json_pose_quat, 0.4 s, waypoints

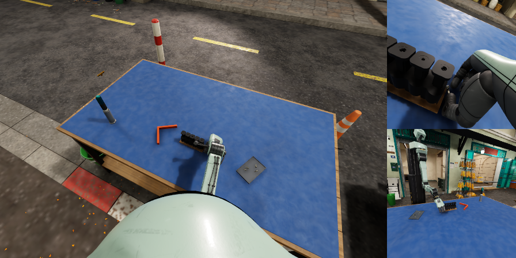R 630 -145 0, 15 23 -96, 84 -54 0, 4, tips 22 39 129, 24 73 130, 8 52 90, -13 49 80. Base. Camera 104 -7 886, 61 -6 -79, -10 -100 0
{"arm": {"position": [0.630, -0.145, 0.000], "rotation": [0.067, -0.867, -0.477, -0.124], "gripper": 0.004, "thumb": [0.022, 0.039, 0.129], "index": [0.024, 0.073, 0.130], "middle": [0.008, 0.052, 0.090], "ring": [-0.013, 0.049, 0.080]}, "base": [0.000, 0.000, 0.000]}

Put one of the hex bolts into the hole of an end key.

{"arm": {"position": [0.630, -0.145, -0.002], "rotation": [0.068, -0.867, -0.477, -0.125], "gripper": 0.005, "thumb": [0.022, 0.038, 0.129]}, "base": [0.000, 0.000, -0.001]}
